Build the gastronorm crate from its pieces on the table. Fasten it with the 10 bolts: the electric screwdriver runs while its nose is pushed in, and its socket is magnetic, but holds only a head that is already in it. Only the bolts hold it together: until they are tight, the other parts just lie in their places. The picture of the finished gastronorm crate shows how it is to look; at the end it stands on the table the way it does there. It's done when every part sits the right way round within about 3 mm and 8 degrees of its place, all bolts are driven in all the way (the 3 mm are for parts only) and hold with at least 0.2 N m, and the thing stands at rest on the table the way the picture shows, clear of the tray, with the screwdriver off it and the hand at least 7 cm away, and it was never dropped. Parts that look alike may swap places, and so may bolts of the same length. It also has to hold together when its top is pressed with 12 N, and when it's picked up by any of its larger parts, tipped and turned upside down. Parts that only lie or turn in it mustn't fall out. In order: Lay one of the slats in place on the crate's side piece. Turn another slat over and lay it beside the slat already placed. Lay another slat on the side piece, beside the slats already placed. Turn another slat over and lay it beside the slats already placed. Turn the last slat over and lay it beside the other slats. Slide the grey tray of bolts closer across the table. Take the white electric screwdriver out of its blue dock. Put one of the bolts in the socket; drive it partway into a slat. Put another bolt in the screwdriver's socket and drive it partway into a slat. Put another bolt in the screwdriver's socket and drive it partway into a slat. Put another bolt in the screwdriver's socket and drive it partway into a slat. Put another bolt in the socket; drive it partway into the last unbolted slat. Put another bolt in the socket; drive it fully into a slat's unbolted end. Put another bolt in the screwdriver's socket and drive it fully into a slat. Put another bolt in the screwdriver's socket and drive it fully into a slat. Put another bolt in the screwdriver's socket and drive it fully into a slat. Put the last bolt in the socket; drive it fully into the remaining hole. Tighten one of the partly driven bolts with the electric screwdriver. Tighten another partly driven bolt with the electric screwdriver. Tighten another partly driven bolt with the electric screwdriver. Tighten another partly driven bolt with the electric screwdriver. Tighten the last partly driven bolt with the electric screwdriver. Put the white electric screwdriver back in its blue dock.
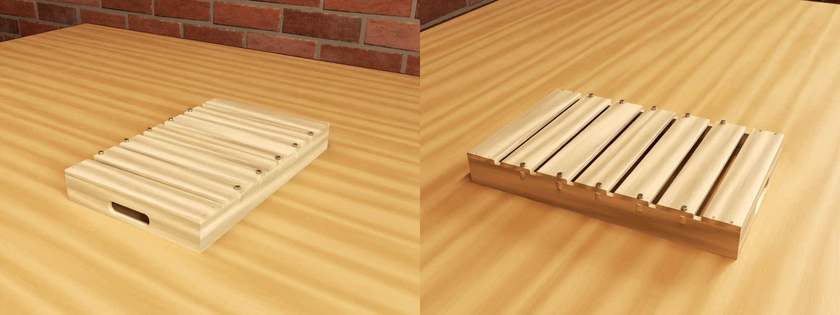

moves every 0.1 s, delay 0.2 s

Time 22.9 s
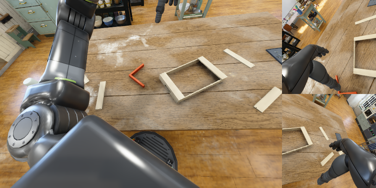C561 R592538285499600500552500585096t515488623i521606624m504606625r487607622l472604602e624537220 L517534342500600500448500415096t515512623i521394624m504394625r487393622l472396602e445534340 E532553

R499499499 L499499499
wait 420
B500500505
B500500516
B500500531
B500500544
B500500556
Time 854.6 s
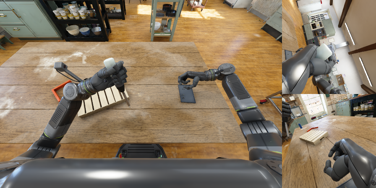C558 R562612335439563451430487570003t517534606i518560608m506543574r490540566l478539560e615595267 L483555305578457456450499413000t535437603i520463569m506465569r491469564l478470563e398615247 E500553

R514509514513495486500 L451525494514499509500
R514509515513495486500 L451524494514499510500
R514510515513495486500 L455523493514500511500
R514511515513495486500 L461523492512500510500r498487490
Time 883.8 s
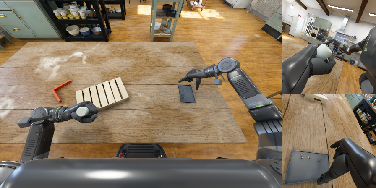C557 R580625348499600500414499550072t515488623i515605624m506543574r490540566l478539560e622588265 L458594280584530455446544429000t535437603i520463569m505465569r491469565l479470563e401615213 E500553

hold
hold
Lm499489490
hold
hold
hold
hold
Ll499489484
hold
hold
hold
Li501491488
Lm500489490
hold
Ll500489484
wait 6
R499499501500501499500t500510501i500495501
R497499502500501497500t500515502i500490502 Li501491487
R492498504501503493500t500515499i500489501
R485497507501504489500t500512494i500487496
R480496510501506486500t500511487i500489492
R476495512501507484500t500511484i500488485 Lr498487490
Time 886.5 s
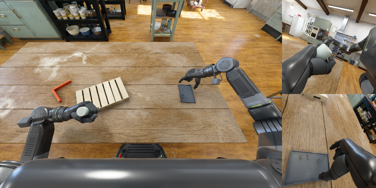C557 R578624350506600500415505553051t515503624i515594625m506543574r490540566l478539560e620587268 L458594280584530455446544429000t535437603i520463569m505465569r491469565l479470563e401615213 E500553

R473494512503507483500t500510488i501489486 Lm500488491
R470493512505507483500t501512493i501490490
R468491511508505485500t501510497i502490496
R468491510512502488500t501511499i501491499
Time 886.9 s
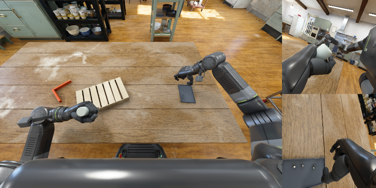C557 R569622354528596501424522561029t516517608i516578610m506543574r490540566l478539560e613588279 L458594280584530455446544429000t535437603i520463569m506465569r491469565l479470563e401615213 E500553

R470492507515499491500t501508500i501488500
R475495503516495494500i501490500
R479497500516492497500t501503500i501495500
R485498498516490498500t500504500i500497500 Li500491487
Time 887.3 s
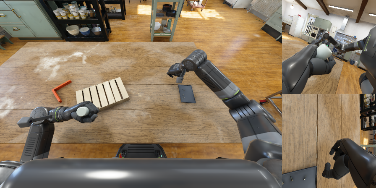C558 R557618355543589516429522567011t517529607i517565608m506543574r490540566l478539560e606589280 L457593278584530454445544429000t535437603i520463569m506465569r491469565l479470563e400614210 E500553

R488497496516489500500t500498499i501496499m500500499l501500499 Ll499489484
R490498495516487501500t500504497i502490496m500500497r500500497l501500498
R493499495515487501500t501510494i503486492l501500497
R496500495514486500500i502490495m500500497r500500497 Li501491487m499489490r499488489
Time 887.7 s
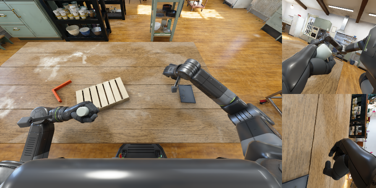C558 R550616356541581542421509560006t517531606i518560607m506543574r490540566l479539559e609592274 L457593278584530454445544429000t535437603i520463569m506465569r491469565l478470563e400614211 E500553

R497501495513485500500t500498503i498507504m500500503r500500502l500500502
R499502494512485500500t499496503i498510506r500500502l500500502
R500502494511484499500
R502502493510483498500t500498501i499503501r500500501l500500501
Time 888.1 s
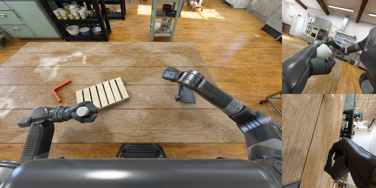C557 R548617358530571564410499543000t518537604i520554605m507543572r490540564l479539558e617592269 L458594280584530455446544429000t535437603i520463569m505465569r491469565l478470563e401615213 E500553

R504503493507482498500i499501500
R507505494503482497500 Lm500489490
R510505495500482495500
R512505496497482494500
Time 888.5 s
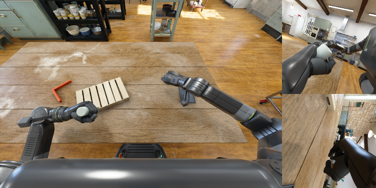C557 R548618355514561578402498520003t518534606i518560608m507543575r490540566l478539560e624585263 L458594280584530455446544429000t535437603i520463569m505465569r491469565l478470563e401615213 E500553

R513504496494484494500
R514504497492485494500
R513504498490486493500
R513503499488486492500 Ll500489484
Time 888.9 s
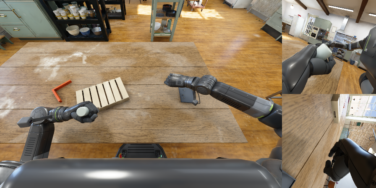C557 R552621353501564576400506496004t518534606i518560608m507543575r490540566l478539560e629572265 L458594280584530455446544429000t535437603i520463569m505465569r491469565l478470563e401615213 E500553

R512503499486487492500
R511504499486488493500e494495516
R511504499486488493500
R511504499485489492500
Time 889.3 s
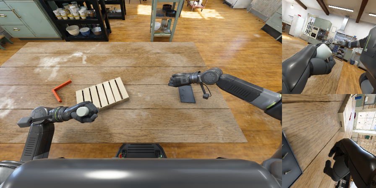C557 R558623352495577564404514476004t518534606i518560608m507543575r490540566l478539560e628569270 L458594280584530455446544429000t535437603i520463569m505465569r491469565l479470563e401615213 E500553

R511503500484489492500
R511503500484490492500
R512503500484490492500
R511504501485491492500
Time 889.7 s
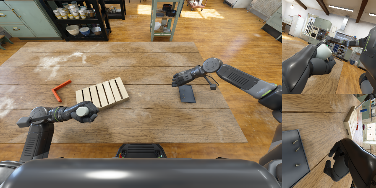C558 R562625351495589546411517457004t518534606i518560608m507543575r490540566l478539560e623568278 L458594280584530455446544429000t535437603i520463569m505465569r491469565l479470563e401615213 E500553

R511504501485491493500
R511504501484491493500
R511504501484491493500
R510505501484491492500
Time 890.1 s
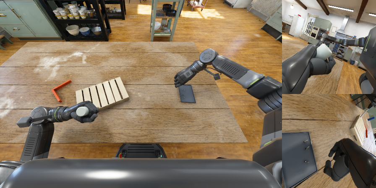C558 R567627350499597525420514442004t518534606i518560608m507543575r490540566l478539560e615568288 L458594280584530455446544429000t535437603i520463569m505465569r491469565l479470563e401615213 E500553

R510505501484491492500
R510506501484491493500
R509507501486492494500
R507510500489494495500
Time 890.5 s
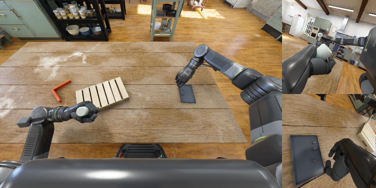C558 R572629350507600503429507430004t518534606i518560608m507543575r490540566l478539560e604568298 L458594280584530455446544429000t535437603i520463569m505465569r491469565l479470563e401615213 E500553

R505510499493496496500 Lr498488489
R503509499496498498500
R501505499 L500498499i501491486
R500502499
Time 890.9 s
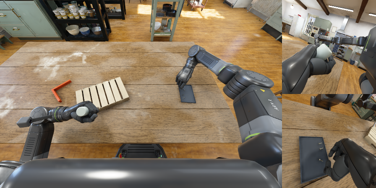C558 R574632346513599489435500424004t518534606i518560608m507543575r490540566l478539560e594568300 L457593277584530454445544429000t535437603i520463569m505465569r491469565l479470563e400614210 E500553

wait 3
Lm500488491
hold
Lr499487490
hold
R501501499
R503504498
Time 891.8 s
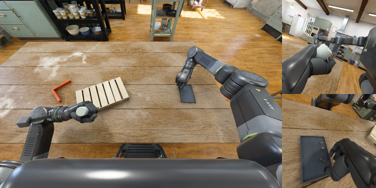C558 R575634349513599489435500424004t518534606i518560608m507543575r490540566l478539560e594570304 L458594280584530455446544429000t535437603i520463569m506465569r491469565l479470563e401615213 E500553

R505507497
R505509497
R505511497
R504511497e499501499 Li501491487
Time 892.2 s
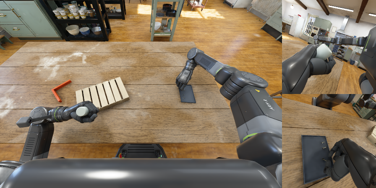C558 R576637348513599489435500424004t518534606i518560608m507543575r490540566l478539560e595571303 L458594280584530455446544429000t535437603i520463569m506465569r491469565l479470563e401615213 E500553

R503509498
R501505499
R500504500 Lm499489490r498488489l499489485
R500502500
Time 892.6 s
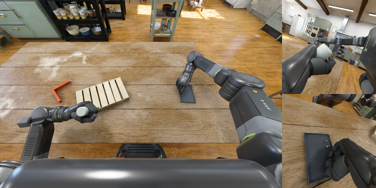C558 R577641348513599489435500424003t518534606i518560608m507543575r490540566l478539560e594572303 L458594280584530455446544429000t535437603i520463569m506465569r491469565l479470563e401615213 E500553

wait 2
Rt499500501
hold
Ri500501501 Ll499489484
hold
R500503500
Rt500501500i500499500 Lm500489490
Rt500503499i500497499m500500498r500500499l501501498
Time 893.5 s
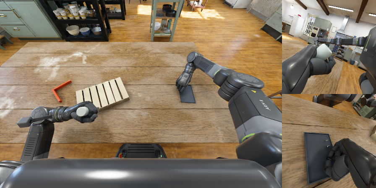C558 R577640345513599489435500424003t518534606i518560607m507543575r490540566l478539560e593571300 L457593278584530454445544429000t535437603i520463569m505465569r491469565l478470563e400614211 E500553

Rt500505498i500495498m500500497r500500497 Ll500489484
Rt500505498i501495498m500500497l501500497
R501502499t500504499m500500497r500500497l501500497
R501502499i500498500m500500497r500500497
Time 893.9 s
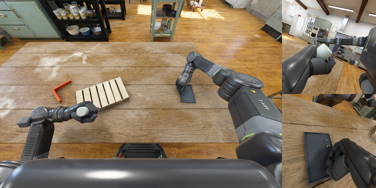C558 R577640345513599489435500424000t518538604i519556606m507543572r490540564l479540558e592571300 L457593278584530454445544429000t535437603i520463569m505465569r491469565l478470563e400614211 E500553

R501502499t500502500i500498500m500500497r500500497l500500498
R501503499m500500497r500500497l500500498
Rm500500497l500500498
Rt500501501i500499501m500500497r500501497l500501498
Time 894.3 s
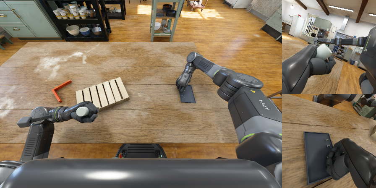C558 R577640345513599489435500424000t518540603i519554605m507543569r490540561l479539555e592571300 L457593277584530454445544429000t535437603i520463569m505465569r491469565l478470563e400614211 E500553

Rt500502500i500498500m500500497l500501498
Rm500500497
Rt500503500i500497500m500501498r500501499l500501498 Lr499488489
Rm500501498r500501499
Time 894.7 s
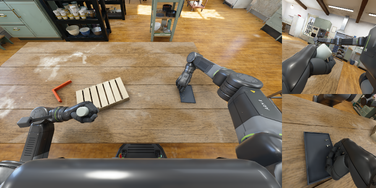C558 R577640345513599489435500424000t518540604i519554605m507544565r490541558l478540553e592572300 L457593278584530454445544429000t535437603i520463569m505465569r491469565l478470563e400614211 E500553

Rl500501499
Rm500501499r499501499
Rt500504499r499501499
hold
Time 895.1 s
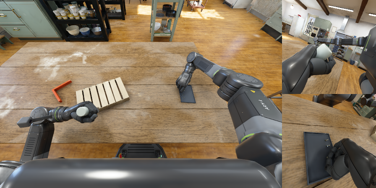C558 R577640345513599489435500424000t518540604i519554606m507545563r490542557l478541551e592571300 L457593278584530454445544429000t535437603i520463569m505465569r491469565l478470563e400614211 E500553

Ri500496499r500501499
hold
Ri501496499
hold
hold
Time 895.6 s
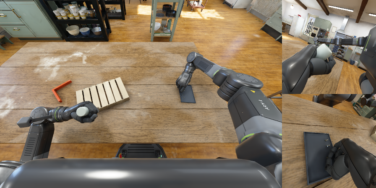C558 R577640345513599489435500424000t518540604i519554606m507545562r490543556l478542551e592571300 L457593278584530454445544429000t535437603i520463569m505465569r491469565l478470563e400614211 E500553

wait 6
Lr499487490l499489483
hold
Lm500488491
hold
hold
hold
hold
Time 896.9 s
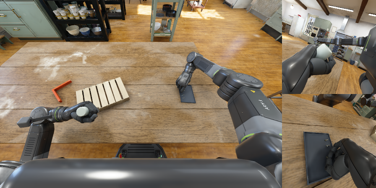C558 R577640345512599489435500424000t518540604i520554606m507545562r490543556l478542551e592571300 L457593278584530454445544429000t535437603i520463569m506465569r491469565l479470563e400614211 E500553

hold
Lr498488489
hold
Lm500489490l500489484
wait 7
L501498501
R502501499 L503494503499501501500
R501498499 L507487505498503500500m499489490
R500492499 L512476509495506499500
R497486499500502501500t501502499i500498499m500500501r500500501 L516467513493508499500
R490485500499506502500l501500501 L522461517490509498500
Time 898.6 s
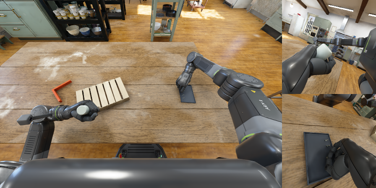C558 R577640345513599489435500424000t518540605i520554607m507545562r490543556l478542551e593571300 L459589279582528451443543430000t535437603i520463569m505465569r491469565l479470563e398614216 E500553

R482489499498510504500t501505498i500496498 L527458518488510498500
R473494499497514505500i501495498 L529458517487508497500
R469498499497517506500r500500499 L531458516486506497500
R466498498496518507500i501495497l500500499 L534461515485503497500i500491487
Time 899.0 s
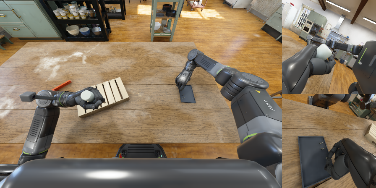C558 R572636348508599486428496430000t518540605i519554607m507545563r490543557l479542552e596572302 L469575288575517437435534432000t535437603i520463569m505465569r491469565l479470563e395614241 E500553

R467498497496518507500m500500499 L537463515485501497500m500488491
R468498497496518507500r500501499e508507493 L540467514485498496500
R468499496497519507500 L543470514486496496500
R469498495496519507500 L546474512487494496500i501491487
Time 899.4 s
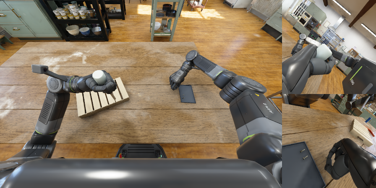C558 R557636347495598480414486451000t518541606i519553607m507545563r490542556l478542551e597576300 L483559294572499431433522429000t535437603i520463569m505465569r491469564l479470563e398612259 E500553

R469496495496519507500 L548477511488493496500
R469496496496518507500 L548480511490492495500
R470497496496518507500 L547482513492491494500
R471498496495519507500 L548483514494491493500e533499526
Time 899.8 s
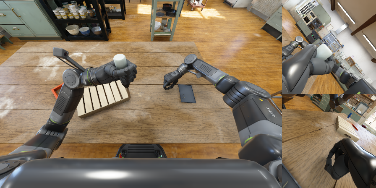C558 R544634345480595478406475476000t518541606i519553607m507545562r490543556l478542551e601579295 L502548299576482438439512422000t535437603i520463569m505465569r491469564l479470563e406611271 E500553

R473498495495519506500 L548484514497491493500
R473497495495518506500 L550485514500492493500
R473497495495518507500e510507488 L551486514503494493500
R475497495495518507500 L546486515505495493500e543495522
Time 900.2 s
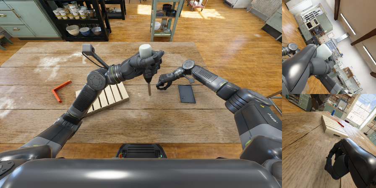C558 R531634344466591478406466504000t518541606i519553607m507545562r490543556l478542551e605584290 L522542305580470448449512415000t535437603i520463569m505465569r491469564l479470563e422612282 E500553

R475497494495519506500 L540486515505496493500l499489484e533490521
R475496494495519506500 L528489511504496495500
R475497493494518506500 L518494506503497497500m500489490r499487490
R477498493494518507500 L508497502
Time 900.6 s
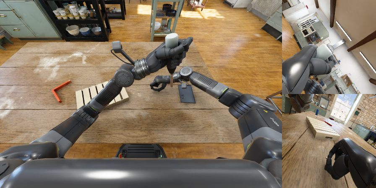C558 R520633343453586481414459530000t518541606i519553607m507545562r490543556l478542551e608586285 L540537311579465450455522413000t535437603i520463569m505465569r491469564l478470563e437609290 E500553

R478498493495518507500
R480498493495518507500
R482497493494517507500
R485497492493517508500
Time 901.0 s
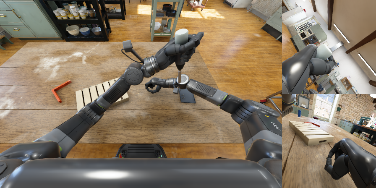C558 R511632341441580488429455554000t518541606i519553607m507545562r490543556l478542551e610589281 L544536313579464451457524413000t535437603i520463569m506465569r491469565l478470563e439609290 E500553

R487497492494517508500
R489497491494516509500
R492496491493515510500
R496496490492515511500t500505497 Ll500489484
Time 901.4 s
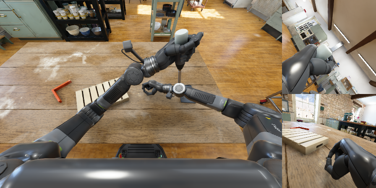C558 R505631338431572496449455573000t518541606i519553607m507545562r490543556l478542551e612588279 L544536313579464451457524413000t535437603i520463569m506465569r491469565l478470563e440609290 E500553

R500494489492514512500
R505493488492511514500
R510491488492508515500
R515489489491506516500
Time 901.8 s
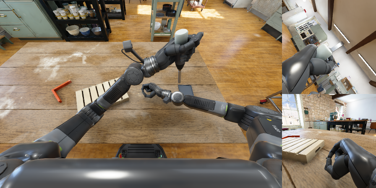C558 R504629335420559504473457586000t518541605i519553607m507545562r490543556l478542551e614593272 L544536313579464451457524413000t535437603i520463569m506465569r491469565l479470563e440609290 E500553

R518488489490504516500
R523487489490501517500e491532445 L498498499501500499500
R525485489490499517500 Li502491487
R528483490490497517500 L499499500500500500500
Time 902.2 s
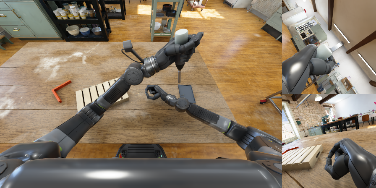C558 R510624330409541504488465593000t518541605i519553607m507545562r490543556l478542551e612606251 L544536313579464451457524413000t535437603i520463569m506465569r491469565l479470563e439609290 E500553

R528482491490496517500
R528481491490494516500 Li501491487m499489491
R527481491490493516500
R528481491489492515500e502498487
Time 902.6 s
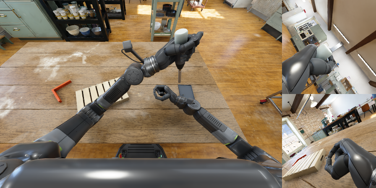C558 R522617326402518496492477597000t518541605i519553607m507545562r490543556l478542551e612609239 L544536313579463451457524413000t535437603i520463569m506465569r491469565l479470563e439609291 E500553

R528482491488492515500e499501486
R528481491488491514500e497503488 Ll499489484
R527482491489491513500e496504490
R523482492491492510500e497503492
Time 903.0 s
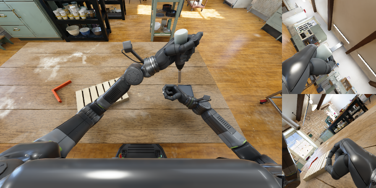C558 R533608322401495484485490598000t518541605i519553607m507545562r490543556l478542551e612609234 L544536313579463451457524413000t535437603i520463569m505465569r491469565l479470563e439609290 E500553

R517484493493494508500e497503494 Lr498488489
R509488495495496505500e497503496
R503491498
R500495499
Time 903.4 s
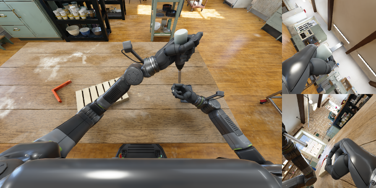C558 R543601319405479476476499597000t518541605i519553607m507545562r490543556l478542551e611610231 L544536313579463451457524413000t535437603i520463569m505465569r491469564l478470563e439609291 E500553

Re498502500
hold
R499499500
Lm500489490
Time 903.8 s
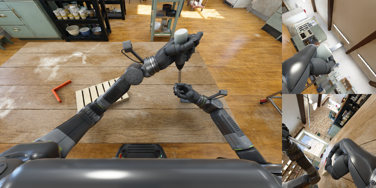C558 R543600318406478475475500597000t518541605i519553607m507545562r490543556l478542551e610610230 L544536313579463451457524413000t535437603i520463569m505465569r491469564l478470563e439609291 E500553

Li500491487
hold
hold
hold
Li501491487r499487490
Ll500489484
hold
hold
hold
Lm500488491
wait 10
R499499500500503500500 L501499499501500502500m500489490
R500499500500506500500 L503501498501500503500e500497503
R500499499500505500500 L507504497501500505500
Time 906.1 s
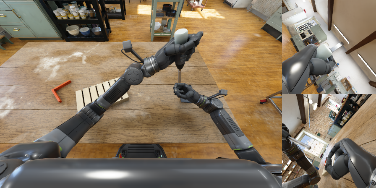C558 R543600318405478477476499597000t518541605i519553607m507545562r490543556l478542551e610610230 L544536313579464451457524413000t535437603i520463569m506465569r491469565l479470563e439609291 E500553

R499499499 L511507496502499508500
L515508496502499510500
L516509496502498512500
L517511497502498512500
